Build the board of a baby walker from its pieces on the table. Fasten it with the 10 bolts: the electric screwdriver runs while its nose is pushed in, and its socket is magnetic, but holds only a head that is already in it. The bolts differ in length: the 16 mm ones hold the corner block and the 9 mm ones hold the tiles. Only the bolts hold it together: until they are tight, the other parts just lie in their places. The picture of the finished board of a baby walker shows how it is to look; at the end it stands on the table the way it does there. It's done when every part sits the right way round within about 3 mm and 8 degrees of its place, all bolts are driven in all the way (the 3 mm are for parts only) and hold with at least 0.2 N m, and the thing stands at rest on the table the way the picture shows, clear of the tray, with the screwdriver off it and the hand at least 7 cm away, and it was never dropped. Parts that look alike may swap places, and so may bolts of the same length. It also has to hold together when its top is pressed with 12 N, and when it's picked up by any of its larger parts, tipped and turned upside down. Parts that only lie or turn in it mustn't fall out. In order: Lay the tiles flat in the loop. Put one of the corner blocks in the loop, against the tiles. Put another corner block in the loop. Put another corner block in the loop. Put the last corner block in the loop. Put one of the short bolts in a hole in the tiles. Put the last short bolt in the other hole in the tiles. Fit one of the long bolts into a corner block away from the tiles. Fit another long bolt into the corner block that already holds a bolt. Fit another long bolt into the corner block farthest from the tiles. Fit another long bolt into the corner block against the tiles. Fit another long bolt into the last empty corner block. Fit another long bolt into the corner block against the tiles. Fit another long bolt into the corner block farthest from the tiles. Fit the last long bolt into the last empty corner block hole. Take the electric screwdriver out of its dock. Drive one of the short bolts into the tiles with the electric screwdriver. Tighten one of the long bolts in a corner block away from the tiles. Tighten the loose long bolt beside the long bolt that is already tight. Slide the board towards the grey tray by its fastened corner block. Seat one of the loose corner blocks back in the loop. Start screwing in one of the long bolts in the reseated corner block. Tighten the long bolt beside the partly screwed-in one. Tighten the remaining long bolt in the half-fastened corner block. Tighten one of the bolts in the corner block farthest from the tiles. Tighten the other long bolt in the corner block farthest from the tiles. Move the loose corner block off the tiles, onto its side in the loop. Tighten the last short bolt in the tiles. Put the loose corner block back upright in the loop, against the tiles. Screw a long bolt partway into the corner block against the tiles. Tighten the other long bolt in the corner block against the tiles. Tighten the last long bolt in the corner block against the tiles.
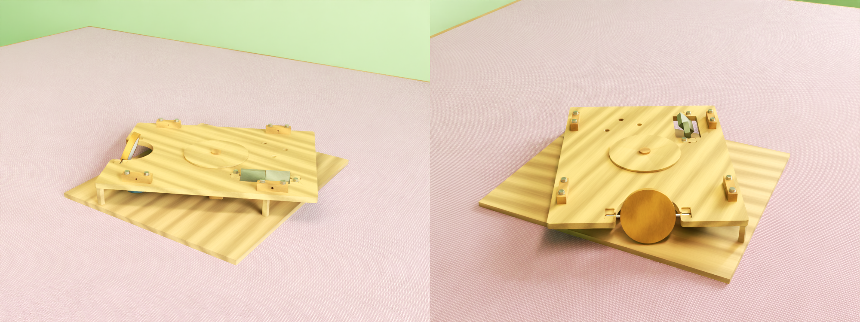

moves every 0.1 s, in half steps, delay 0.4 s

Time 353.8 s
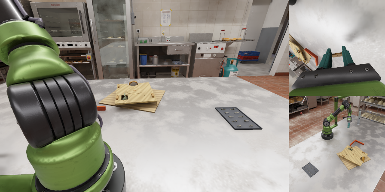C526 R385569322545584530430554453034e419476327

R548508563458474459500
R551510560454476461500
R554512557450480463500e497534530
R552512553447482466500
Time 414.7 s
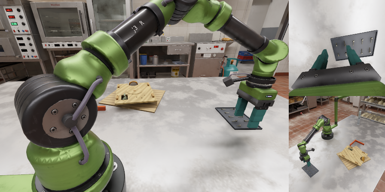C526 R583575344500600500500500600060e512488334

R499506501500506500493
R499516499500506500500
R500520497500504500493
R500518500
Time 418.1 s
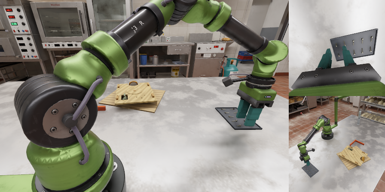C526 R583576344500600500505500600036e512488335

hold
R500500500500498500504
R500500500500498500493
hold
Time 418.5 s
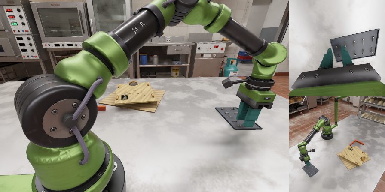C526 R583577344500600500505500600029e512489335

hold
hold
hold
R500500500500502500497
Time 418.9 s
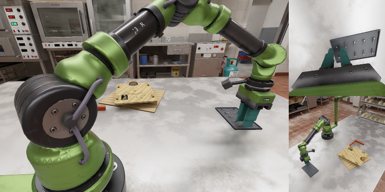C526 R583578344500600500504500600024e512489335

hold
hold
hold
hold
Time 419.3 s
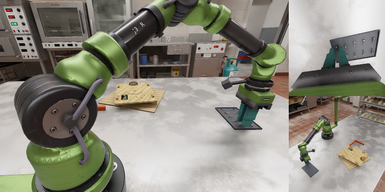C526 R583578345500600500504500600016e512489335

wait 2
R501502501
R501504501
R500508500
R499510499
R499510499
R500510500
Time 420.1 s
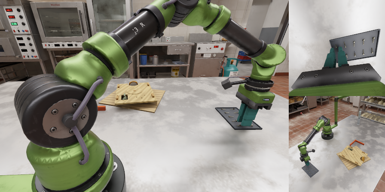C526 R583578345500600500505500600013e512489335

R500508500
R501508499
R500500500
hold
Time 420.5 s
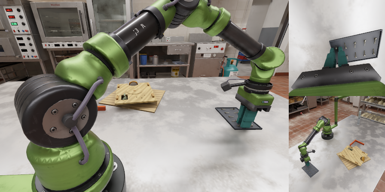C526 R583580345500600500505500600013e513490335

hold
hold
hold
hold
hold
R501502499
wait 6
R501502499501498499495
hold
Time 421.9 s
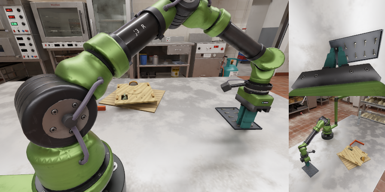C526 R583580345500600500505500600013e513490335

R501502499500500500500
R501502499500500500504
hold
R501502501500500500497
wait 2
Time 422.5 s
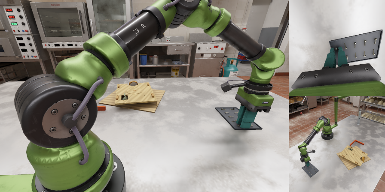C526 R583580345500600500504500600013e513490335

hold
hold
hold
R500500500
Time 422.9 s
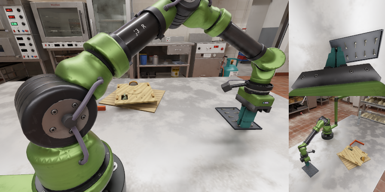C526 R583580344500600500504500600006e513490335

hold
hold
hold
hold
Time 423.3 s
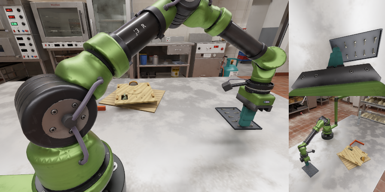C526 R583580344500600500504500600000e513490335

R500500500500500500540
R500498500500500500540
R500492500500500500540
R501486501500500500540
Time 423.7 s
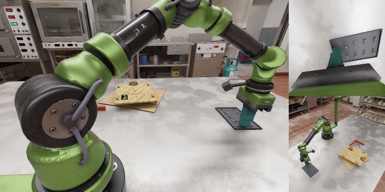C526 R583580344500600500504500600000e513490335

R501484501500500500540
R500484500500500500536
R500486500
R501492501
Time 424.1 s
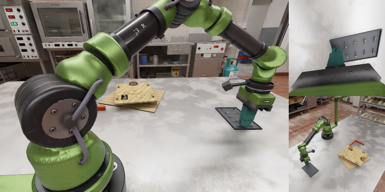C526 R583579344500600500504500600009e513490335

hold
hold
hold
hold
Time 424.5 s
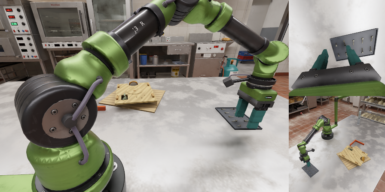C526 R583576344500600500504500600059e512488334

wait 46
R499496499
R497490500
R504482501500498500500
R513476501500494500493
R524482500500490500500
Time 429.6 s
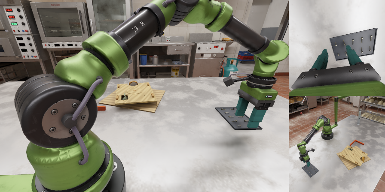C526 R583575345500600500504500600060e512488334

R534494501500486500500
R537510501500484500504
R535522500501486499493
R523526499501490499500
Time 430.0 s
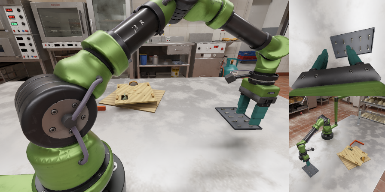C526 R584573345500600500503500600060e513487333

R511522499
R503512500499498499500
hold
R500500500
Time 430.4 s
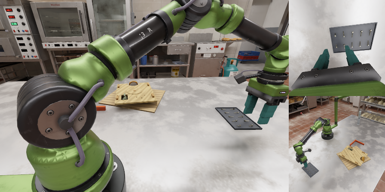C526 R592573345500600500492500600053e519493331

R500500500500500500504
R500500500
R500500500500500500504
R500500500500500500504
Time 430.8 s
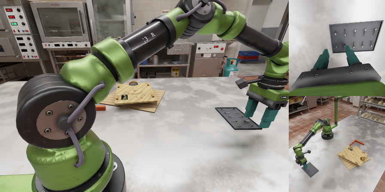C526 R593576345500600500489500599054e520496331

hold
R500500500500500500504
hold
R500500500500500500497
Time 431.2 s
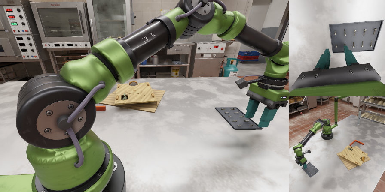C526 R593576345500600500489500599046e520496331

hold
hold
hold
hold
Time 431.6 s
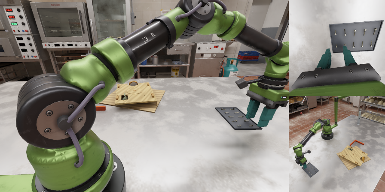C526 R593576345500600500489500599040e520496331

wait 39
R500500500500500500493
R501504501
R503506500
R501508499501502501504
R501508499501502501493
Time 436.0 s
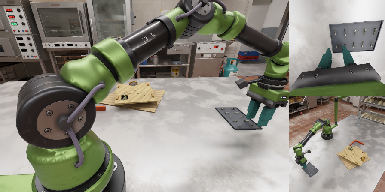C526 R593576345500600500489500599036e520496331

R500506500500500500500
R500504500
R500502500500500500504
R500500500500500500504
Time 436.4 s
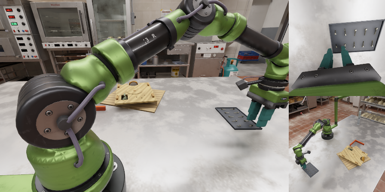C526 R593578345500600500490500600029e520496331

hold
hold
hold
R501500499500500500504
R501500499500500500504
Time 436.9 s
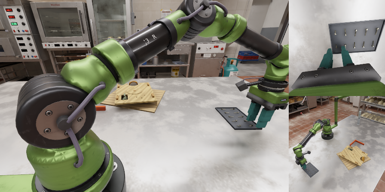C526 R593578345500600500490500599030e521497331

hold
R500500500500500500490
R500500500500500500497
hold
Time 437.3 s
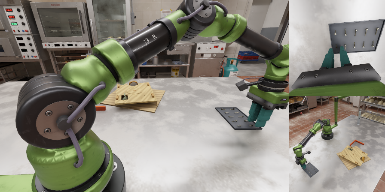C526 R593578345500600500490500599022e521497331

hold
hold
hold
hold
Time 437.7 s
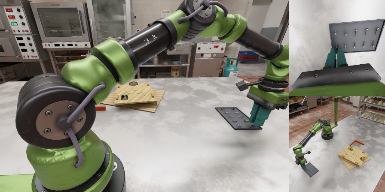C526 R593578345500600500490500599010e521497331

R499500501
R499502501
R499504501
R500508500
R500508500
R500508500
R500508500
R499508501
